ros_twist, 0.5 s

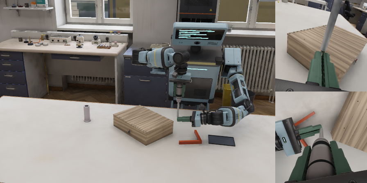R 555 -84 1048, 3 0 -100, -9 -100 0, 32. L 557 -74 895, -8 -98 -16, -100 8 0, 2. Base. Camera 2054 -68 1643, -92 -15 -37, -17 99 1

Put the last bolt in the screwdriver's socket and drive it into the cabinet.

right_twist: {linear: {x: 0.002, y: 0.006, z: -0.022}, angular: {x: 0.00, y: 0.00, z: 0.00}}
right_gripper: {position: 0.000}
left_twist: {linear: {x: 0.000, y: 0.000, z: 0.000}, angular: {x: -0.01, y: 0.00, z: 0.00}}
left_gripper: {position: 0.000}
cmd_vel: {linear: {x: 0.000, y: 0.000}, angular: {z: 0.000}}
